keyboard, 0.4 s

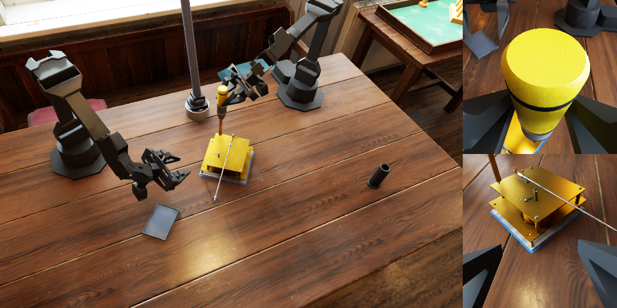R -91 867 622, 65 56 51, 61 0 -79, 59. L 27 758 818, -69 64 -34, -44 0 90, 33. Camera 1001, 6 78 62, 100 -7 0

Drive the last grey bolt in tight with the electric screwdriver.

L> r3 x11
